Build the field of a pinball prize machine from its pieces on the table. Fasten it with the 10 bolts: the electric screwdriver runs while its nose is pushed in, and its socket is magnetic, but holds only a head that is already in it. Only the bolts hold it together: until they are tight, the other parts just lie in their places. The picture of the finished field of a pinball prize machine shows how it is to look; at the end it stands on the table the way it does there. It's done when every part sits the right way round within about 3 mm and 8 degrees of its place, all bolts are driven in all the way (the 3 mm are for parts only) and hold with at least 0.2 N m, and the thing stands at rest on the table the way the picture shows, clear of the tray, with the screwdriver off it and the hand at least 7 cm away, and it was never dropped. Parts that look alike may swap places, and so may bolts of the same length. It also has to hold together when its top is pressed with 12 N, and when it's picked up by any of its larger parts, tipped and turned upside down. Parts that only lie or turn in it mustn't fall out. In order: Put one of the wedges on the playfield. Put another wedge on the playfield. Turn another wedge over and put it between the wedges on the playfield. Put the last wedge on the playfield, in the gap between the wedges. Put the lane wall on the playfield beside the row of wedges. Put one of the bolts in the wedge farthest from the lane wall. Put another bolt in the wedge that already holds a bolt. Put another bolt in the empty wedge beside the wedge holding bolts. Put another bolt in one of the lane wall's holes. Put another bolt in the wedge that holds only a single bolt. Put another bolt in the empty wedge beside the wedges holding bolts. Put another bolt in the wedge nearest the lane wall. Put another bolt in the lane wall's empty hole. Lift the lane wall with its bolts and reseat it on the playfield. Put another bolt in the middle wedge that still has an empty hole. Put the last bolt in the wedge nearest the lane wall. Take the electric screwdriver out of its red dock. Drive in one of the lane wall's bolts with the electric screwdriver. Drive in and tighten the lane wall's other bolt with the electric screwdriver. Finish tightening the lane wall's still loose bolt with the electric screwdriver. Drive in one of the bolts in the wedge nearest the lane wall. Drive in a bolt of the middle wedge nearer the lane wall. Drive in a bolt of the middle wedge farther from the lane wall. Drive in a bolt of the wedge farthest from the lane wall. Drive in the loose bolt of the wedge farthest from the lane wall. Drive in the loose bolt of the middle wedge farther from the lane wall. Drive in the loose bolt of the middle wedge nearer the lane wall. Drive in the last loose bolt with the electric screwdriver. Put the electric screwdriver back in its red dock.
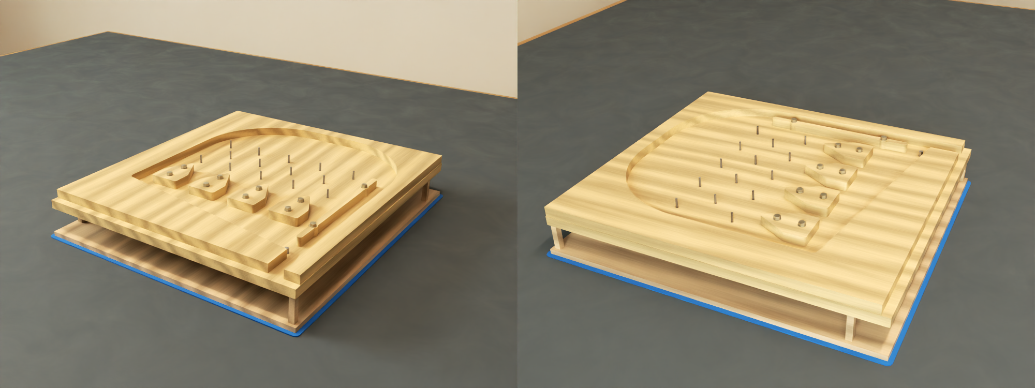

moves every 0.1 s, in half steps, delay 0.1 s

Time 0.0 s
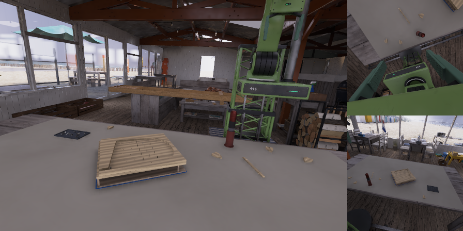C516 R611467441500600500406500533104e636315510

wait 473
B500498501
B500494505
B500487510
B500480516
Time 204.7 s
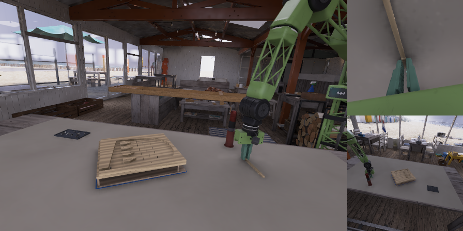C516 R586600420500600500401500488009e625428435

hold
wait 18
R500498500
R500490500
R500476500
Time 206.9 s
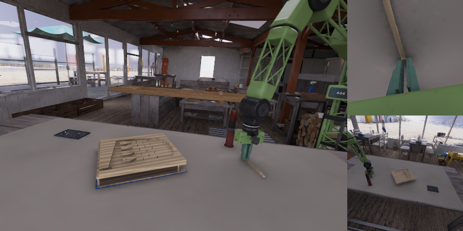C516 R586600420500600500401500488009e625428435

R500458500
R500444500
R498430499
R500422500
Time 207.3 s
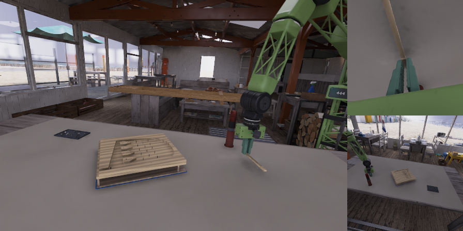C516 R586591420499600500401500488009e627421436

R500420500
R500424500
R500436500500500500500
R500452500
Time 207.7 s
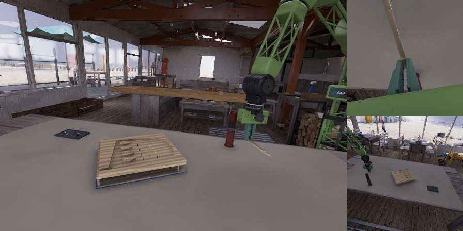C516 R586575420500600500401500488009e633408439

R500476500
R500492500
hold
hold
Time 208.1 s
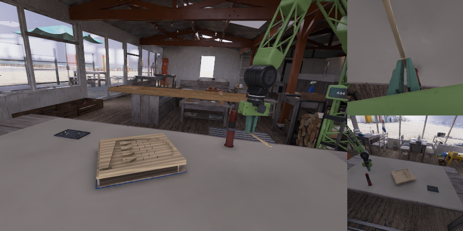C516 R586568420499600500401499488009e636402440

hold
B502499500
B508493502
B517482504
R497502501 B527472506
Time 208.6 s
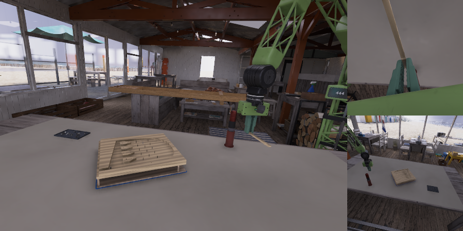C516 R584568420499600500401499487009e635402439

B535464507
B540458508
B542455509
B542454509
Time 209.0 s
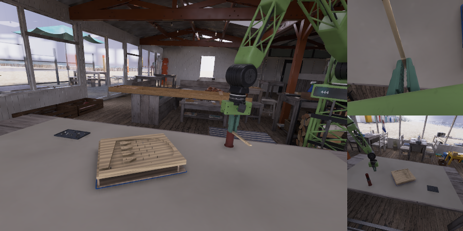C516 R564568420499600500401499485009e617403441

B539457509
B534463508
B526471506
B517481504
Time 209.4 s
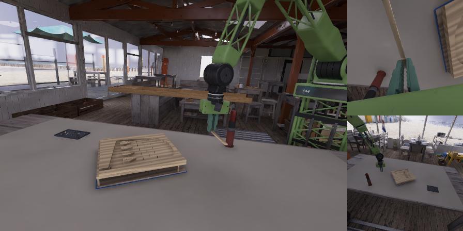C516 R543569420500600500402500483009e594403442

B507492502
hold
hold
hold
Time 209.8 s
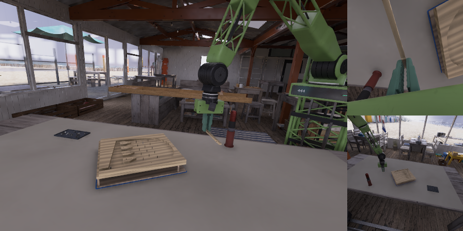C516 R539568420499600500402499482009e588403442

hold
hold
hold
hold
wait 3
